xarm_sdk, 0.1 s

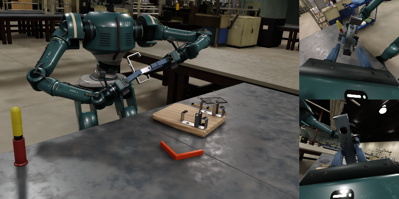R 429 -19 1044, -4 87 49, 86 -21 46, 36. L 433 47 1069, -6 -94 -34, -87 22 -45, 54. Base. Camera 1533 -563 1353, -83 46 -33, 47 88 5
right.set_servo_cartesian([428.9, -19.3, 1044.5, 42.9, -47.9, -138.5])
right.set_gripper_position(275)
left.set_servo_cartesian([433.0, 47.2, 1068.7, -127.0, -55.6, -151.8])
left.set_gripper_position(417)
base.move(0.0, 0.0, 0.0)

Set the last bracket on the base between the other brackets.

right.set_servo_cartesian([428.9, -19.2, 1045.0, 43.0, -47.9, -138.5])
right.set_gripper_position(199)
left.set_servo_cartesian([432.3, 31.1, 1062.7, -127.0, -55.7, -151.9])
